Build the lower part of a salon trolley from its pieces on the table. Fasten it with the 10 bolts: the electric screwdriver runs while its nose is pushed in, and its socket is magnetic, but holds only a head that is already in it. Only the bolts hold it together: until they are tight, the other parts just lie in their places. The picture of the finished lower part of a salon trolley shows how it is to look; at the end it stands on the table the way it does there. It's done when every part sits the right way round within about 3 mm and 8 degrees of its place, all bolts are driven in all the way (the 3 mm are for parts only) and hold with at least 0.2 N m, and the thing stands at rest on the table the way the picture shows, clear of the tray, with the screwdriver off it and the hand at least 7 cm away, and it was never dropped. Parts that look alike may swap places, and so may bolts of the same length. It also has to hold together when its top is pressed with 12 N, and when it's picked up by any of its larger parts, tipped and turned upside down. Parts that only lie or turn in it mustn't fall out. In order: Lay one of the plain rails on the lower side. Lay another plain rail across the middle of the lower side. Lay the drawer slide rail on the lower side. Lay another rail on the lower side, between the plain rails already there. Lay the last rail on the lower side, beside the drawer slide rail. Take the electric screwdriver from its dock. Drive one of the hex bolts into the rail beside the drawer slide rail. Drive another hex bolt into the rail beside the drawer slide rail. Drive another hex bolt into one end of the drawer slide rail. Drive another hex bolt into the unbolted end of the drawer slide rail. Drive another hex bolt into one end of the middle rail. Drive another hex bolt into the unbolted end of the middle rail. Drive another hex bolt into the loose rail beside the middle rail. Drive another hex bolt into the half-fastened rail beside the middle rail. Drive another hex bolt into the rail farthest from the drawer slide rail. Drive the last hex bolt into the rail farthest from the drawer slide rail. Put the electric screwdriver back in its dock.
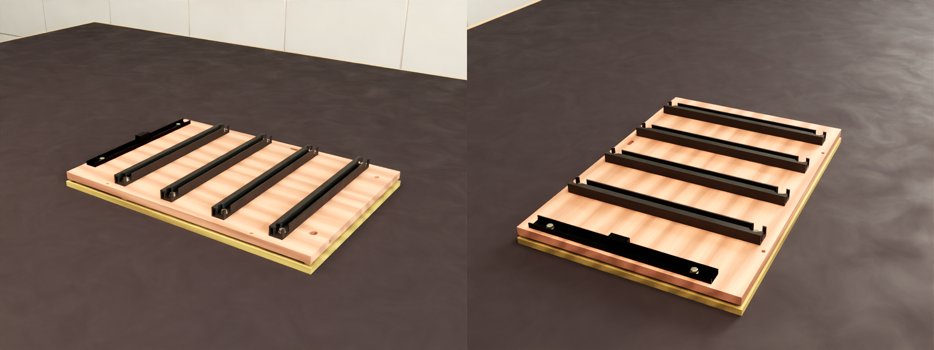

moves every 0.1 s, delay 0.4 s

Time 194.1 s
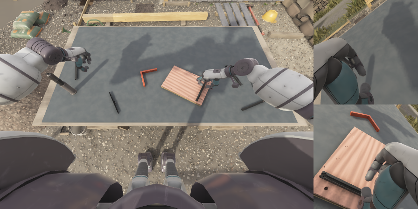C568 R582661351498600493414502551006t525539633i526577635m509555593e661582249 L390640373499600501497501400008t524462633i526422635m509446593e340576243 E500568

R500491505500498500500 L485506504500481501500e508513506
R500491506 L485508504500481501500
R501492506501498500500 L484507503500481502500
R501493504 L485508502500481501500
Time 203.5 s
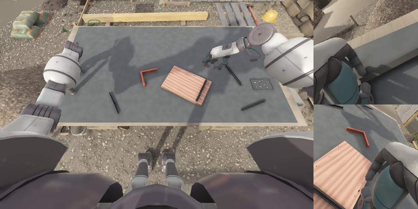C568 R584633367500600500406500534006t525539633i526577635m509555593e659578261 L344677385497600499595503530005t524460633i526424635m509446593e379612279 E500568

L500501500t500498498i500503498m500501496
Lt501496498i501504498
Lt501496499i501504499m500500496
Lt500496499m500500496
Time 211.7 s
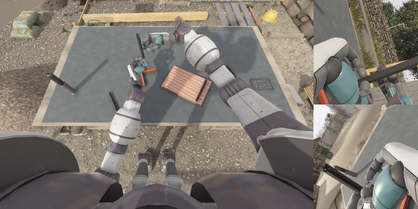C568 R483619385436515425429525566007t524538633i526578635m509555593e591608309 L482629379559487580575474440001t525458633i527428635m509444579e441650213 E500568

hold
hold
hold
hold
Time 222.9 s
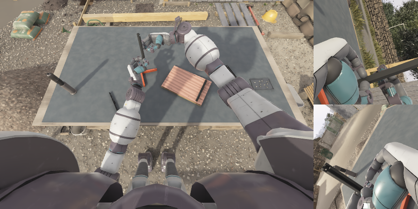C568 R483619385436515425429525566007t524538633i526578635m509555593e591608309 L482629379559487580575474440001t524457633i527428635m509444579e441650213 E500568

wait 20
R500500499499500501500
R499500499497501502500
R498501497495503504500
R497502495493504507500
R496503492492504508500
R494501491492504507500
R493500491494503505500
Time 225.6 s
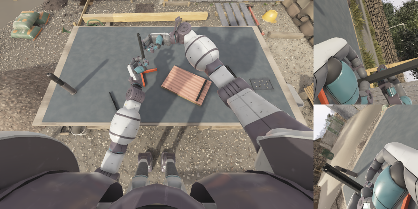C568 R483619385435513425429525565007t524538633i526578635m509555593e591609308 L482629379559487580575474440001t524457633i527428635m509444579e441650213 E500568

R493501491497502503500
R494501494499501502500
R496501497
R498500499
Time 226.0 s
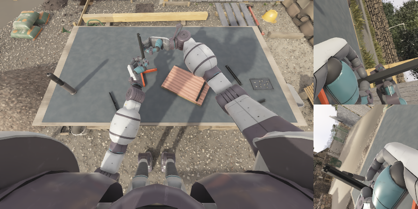C568 R481618382430497428430526567007t524538633i526578635m509555593e590616301 L482629379559487580575474440001t524457633i527428635m509444579e441650213 E500568

Rt500501500
Rt499504500i500496500
Rt500505500i501495500
Ri501495500
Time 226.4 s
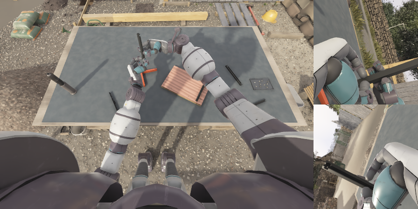C568 R479619380429494429431525567007t524538633i526578635m509555593e589618300 L482629379559487580575474440001t525457633i527428635m509444579e441650213 E500568

Rt500498500i500495500 Lt500495498
Rt500499499i500499499
Rt500502498i500498498m500500497
Rt501505498i501498498m500499496
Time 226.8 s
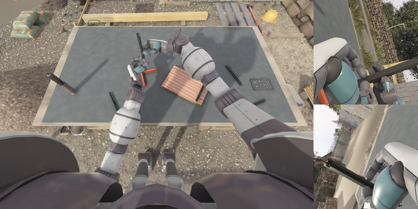C568 R479619380429494429431525567002t524542633i527574636m509555593e589618300 L482629379559487580575474440001t525457633i527428635m509444579e441650213 E500568

hold
Rt501505499i501496499m500500496
Rm500500496
Rm500500496
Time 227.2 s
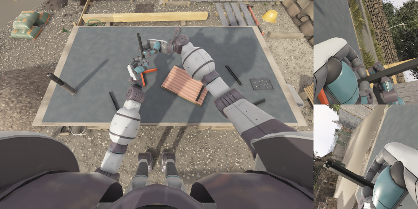C568 R479619380429494429431525567003t524540633i527573635m509555592e589618300 L482629379559487580575474440001t524457633i527428635m509444579e441650213 E500568

Rm500500496
Rm500500496
Rm500500496
Rm500500497
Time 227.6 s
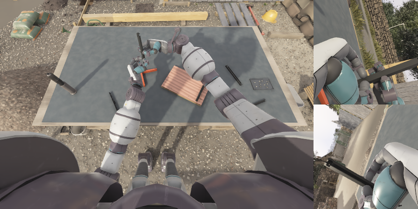C568 R479619380429494429431525567001t524542633i527572635m509554587e589618300 L482629379559487580575474440001t524457633i527428635m509444579e441650213 E500568

Rm500501498
Rm500502498
hold
hold
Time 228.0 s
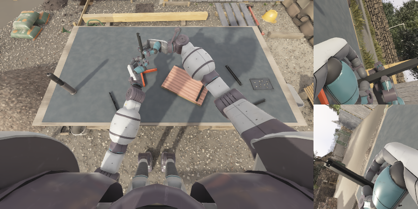C568 R479619380429494429431525567001t524542633i527572635m509554582e589618300 L482629379559487580575474440001t524457633i527428635m509444579e441650213 E500568

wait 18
Lt501496498i501503499
Lt500498499i500501499
Lt500501500i500499500
Ri500496498
Lt500502500i500499500
Lt500502500i500499500
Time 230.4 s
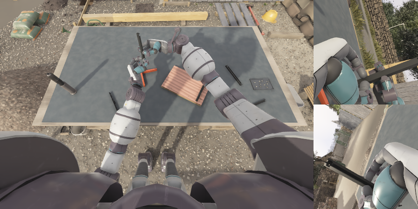C568 R479619380429494429431525567001t524542633i527572635m509556579e589618300 L482629379559487580575474440001t525457633i527428635m509444579e441650213 E500568

Lt500503500i500497500
Lt500505500i499494500m500501503
Lt500504500m500502508
Lm500502509
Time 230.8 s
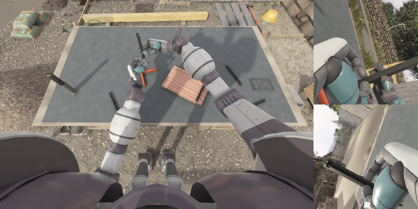C568 R479619380429494429431525567001t524542633i527572635m509556579e589618300 L482629379559487580575474440003t524459633i527427635m509444579e441650213 E500568

Lm500501509
L499500498m500499506
L497501496
L494502494m500499502
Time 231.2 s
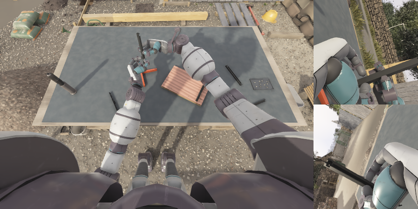C568 R479618380429494429431525567001t524542633i527572635m509556579e589618300 L482629379559487580575474440009t524463633i526421635m509446586e441650213 E500568

L493502492
L492503489
L491503488
L492502488
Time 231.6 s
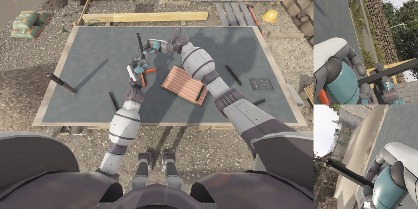C568 R479619380429494429431525567001t524542633i527572635m509556579e589618300 L480629378559487580575474440010t524464633i526421635m509445592e441649211 E500568

L493501490
L495501494e493498494
L498500498
hold
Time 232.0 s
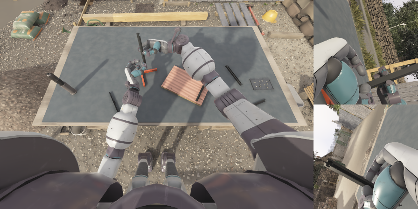C568 R479619380429494429431525567001t524542633i527572635m509556579e589618300 L477630374559487580575474440010t524464633i526421635m509445592e439649207 E500568

hold
hold
hold
hold
